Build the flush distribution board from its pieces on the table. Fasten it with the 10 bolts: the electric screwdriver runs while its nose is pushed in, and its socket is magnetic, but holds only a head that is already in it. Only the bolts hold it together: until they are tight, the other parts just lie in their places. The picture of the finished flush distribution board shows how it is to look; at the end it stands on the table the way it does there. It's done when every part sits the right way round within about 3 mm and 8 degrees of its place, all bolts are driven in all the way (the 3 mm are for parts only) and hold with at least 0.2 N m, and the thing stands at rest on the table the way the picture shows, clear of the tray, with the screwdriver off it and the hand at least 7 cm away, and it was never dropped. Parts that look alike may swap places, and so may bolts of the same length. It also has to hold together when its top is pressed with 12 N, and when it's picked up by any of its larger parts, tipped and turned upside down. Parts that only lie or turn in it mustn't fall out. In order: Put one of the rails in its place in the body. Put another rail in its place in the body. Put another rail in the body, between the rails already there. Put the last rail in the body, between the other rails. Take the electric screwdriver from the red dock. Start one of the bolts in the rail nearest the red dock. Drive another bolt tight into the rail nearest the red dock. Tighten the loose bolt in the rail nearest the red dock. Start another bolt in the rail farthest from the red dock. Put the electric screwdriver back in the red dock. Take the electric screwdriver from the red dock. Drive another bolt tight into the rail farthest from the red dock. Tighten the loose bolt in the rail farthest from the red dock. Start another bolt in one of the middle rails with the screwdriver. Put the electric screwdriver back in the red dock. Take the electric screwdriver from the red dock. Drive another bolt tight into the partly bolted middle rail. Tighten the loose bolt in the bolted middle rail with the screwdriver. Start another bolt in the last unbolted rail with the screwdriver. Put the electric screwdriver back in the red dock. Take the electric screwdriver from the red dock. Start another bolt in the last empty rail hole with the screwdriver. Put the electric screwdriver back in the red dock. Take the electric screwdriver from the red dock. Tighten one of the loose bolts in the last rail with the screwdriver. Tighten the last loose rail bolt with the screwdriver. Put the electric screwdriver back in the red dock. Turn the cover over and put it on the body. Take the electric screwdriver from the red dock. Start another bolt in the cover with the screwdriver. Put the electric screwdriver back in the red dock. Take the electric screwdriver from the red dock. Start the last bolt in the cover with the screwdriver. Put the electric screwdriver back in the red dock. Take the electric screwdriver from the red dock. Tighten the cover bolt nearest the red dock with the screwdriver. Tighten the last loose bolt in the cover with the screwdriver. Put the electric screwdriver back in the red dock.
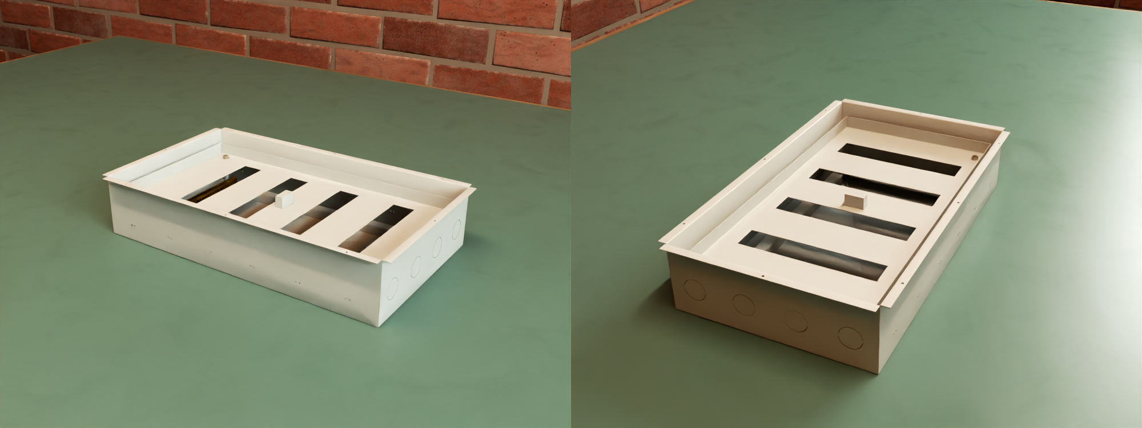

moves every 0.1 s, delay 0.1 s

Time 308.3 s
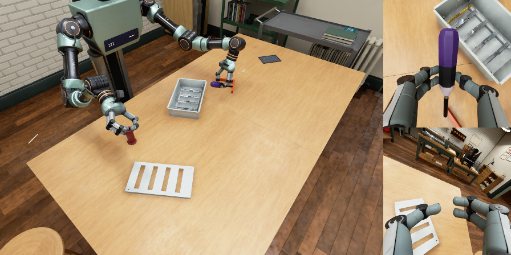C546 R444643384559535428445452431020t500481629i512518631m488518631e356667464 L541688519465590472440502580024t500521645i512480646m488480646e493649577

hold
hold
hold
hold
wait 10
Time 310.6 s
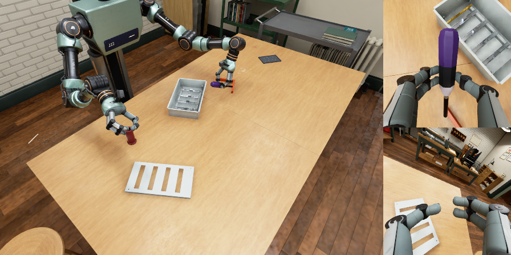C546 R444643384559535428445452431020t500481629i512518631m488518631e356667464 L541688519465590472440502580024t500521645i512480646m488480646e493649577

hold
hold
hold
hold
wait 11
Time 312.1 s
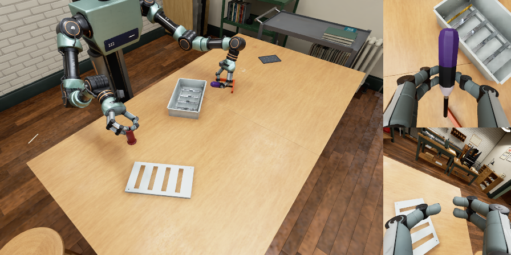C546 R444643384559535428445452431020t500481629i512518631m488518631e356667464 L541688519465590472440502580024t500521645i512480646m488480646e493649577

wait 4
Li500519492
hold
hold
hold
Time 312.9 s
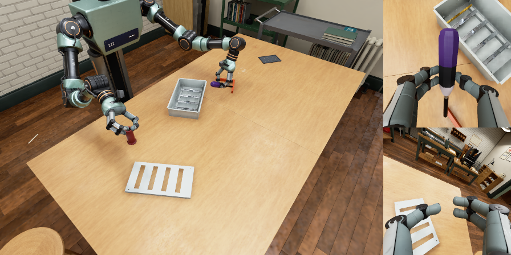C546 R444643384559535428445452431020t500481629i512518631m488518631e356667464 L541688519465590472440502580024t500521645i512480646m488480646e493649577

hold
hold
hold
hold
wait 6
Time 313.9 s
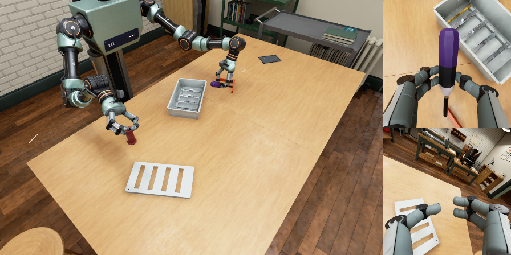C546 R444643384559535428445452431020t500481629i512518631m488518631e356667464 L541688519465590472440502580024t500521645i512480646m488480646e493649577

hold
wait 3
L498497501499500501500
L497495499497499502500
L494492497494499504500
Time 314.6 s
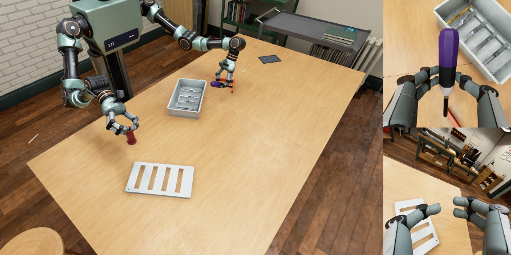C546 R444643384559535428445452431020t500481629i512518631m488518631e356667464 L540688519464589471440502580024t500521645i512480646m488480646e493649577

L489489493489498507500
L484486489486498511500
L478482484483498514500
L474480480482497516500
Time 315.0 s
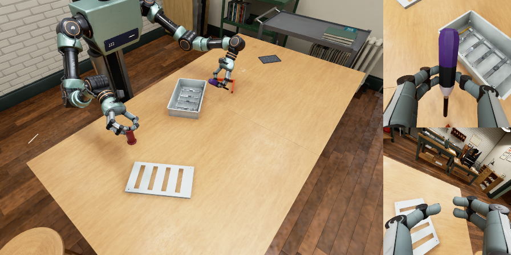C546 R444643384560535428445452431020t500481629i512518631m488518631e356667464 L535683514454577456437507578024t500521645i512480646m488480646e493651580

L471480478482497518500
L469479478483498519500
L470481479485499518500
L470483480485499518500
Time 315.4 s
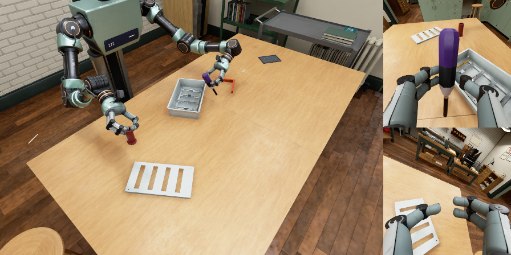C546 R444643384559535428445452431020t500481629i512518631m488518631e356667464 L522674504439549438432509573024t500521645i512480646m488480646e490656583

L471485483486499518500
L474489488488499517500
L477494492489498515500
L481501495491498512500
